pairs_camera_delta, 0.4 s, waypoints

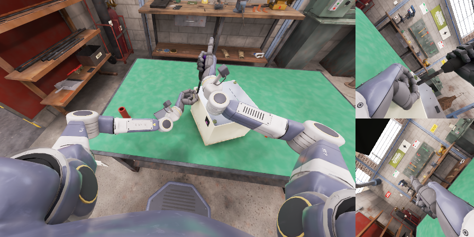R 63 -264 481, -73 -64 26, 69 -66 30, 0, tips 65 95 80, 22 35 63, 6 31 58, -11 28 52, -28 41 70. L 106 -124 610, 96 -27 6, 26 79 -56, 0, tips 18 -41 105, 19 -54 107, 7 -44 66, -10 -42 58, -21 -41 53. Base. Camera 1381, 0 -58 -82

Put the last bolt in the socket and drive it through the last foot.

R: position x=+9 y=-7 z=+6 rotation rx=-0.3 ry=+7.6 rz=+10.6 thumb thumb_x=-1 thumb_y=+0 thumb_z=+0 index index_x=+0 index_y=+1 index_z=-2 middle middle_x=+0 middle_y=+2 middle_z=+0 ring ring_x=+0 ring_y=+1 ring_z=-1 little little_x=+0 little_y=+0 little_z=-1 | L: position x=+1 y=+0 z=+0 rotation rx=+0.0 ry=+0.0 rz=+0.0 thumb thumb_x=+1 thumb_y=-3 thumb_z=-1 index index_x=+0 index_y=+2 index_z=-1 middle middle_x=+0 middle_y=+0 middle_z=+0 ring ring_x=+0 ring_y=+0 ring_z=+0 little little_x=+1 little_y=+0 little_z=+1 | base forward=+0 left=+0 turn_left=+0.0
